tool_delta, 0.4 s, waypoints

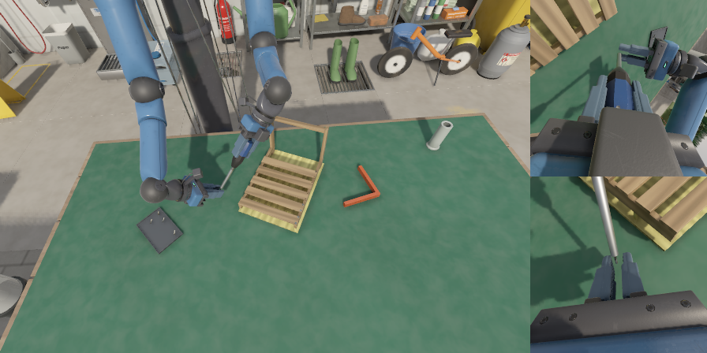R -212 746 473, 61 69 39, 53 0 -85, 15. L -115 620 536, -54 77 -33, -66 -63 -41, 34. Base. Camera 802, -5 81 58, 100 6 0

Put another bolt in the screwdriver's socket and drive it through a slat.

R500499491500500501497 L501500498500500500490 B500500500
